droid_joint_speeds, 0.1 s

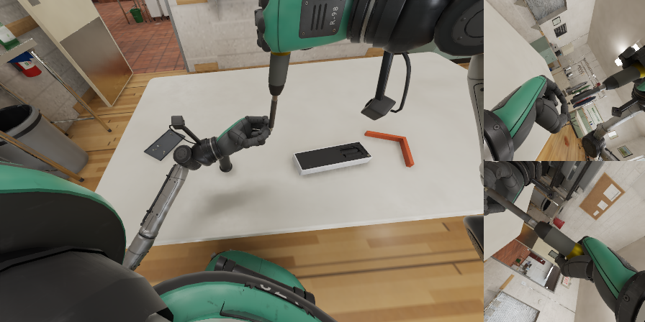R joints 64 23 -39 124 64 -53 -81, 462 102 418, 83 55 -10, -56 83 -7, 0, tips 36 65 102, 20 35 71, 5 34 70, -9 31 66, -22 30 63. L joints -7 13 1 126 103 -48 24, 410 63 236, -8 -96 26, -100 9 0, 0, tips 18 -38 106, 19 -51 108, 6 -43 70, -10 -41 62, -21 -39 56. Torso joints 218. Base. Head 20 46. Camera 141 27 497, 53 24 -81, 34 -94 -5

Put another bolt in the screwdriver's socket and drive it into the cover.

[0.00, 0.00, 0.00, 0.00, 0.00, 0.00, 0.00, 1.00, 0.000, 0.000, 0.000, 0.000, 0.000, 0.000, 0.000, 0.000, 0.000, 0.000, 0.000, 0.000, 0.000, 0.000, 0.000, 0.00, 0.00, 0.00, 0.00, 0.00, 0.00, 0.00, 1.00, 0.000, 0.000, 0.000, 0.000, 0.000, 0.000, 0.000, 0.000, 0.000, 0.000, 0.000, 0.000, 0.000, 0.000, 0.000, 0.000, 0.000, 0.000, 0.00, 0.00, 0.00]
